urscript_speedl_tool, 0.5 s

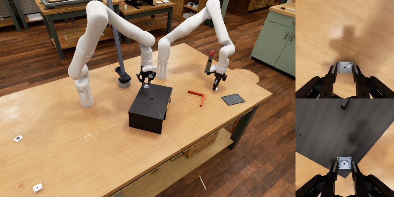R 5 761 1021, 0 100 0, -95 0 -31, 31. L 560 903 1177, 0 100 0, 54 0 84, 36. Camera 932, 1 66 75, 100 -2 0

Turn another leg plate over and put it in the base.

speedl(in_tool([0.041, 0.016, -0.112, 0.31, -0.27, 0.71]), a=5) # right
rq_move(110) # right
speedl(in_tool([0.044, -0.079, -0.150, 0.20, 0.17, -0.20]), a=5) # left
rq_move(176) # left
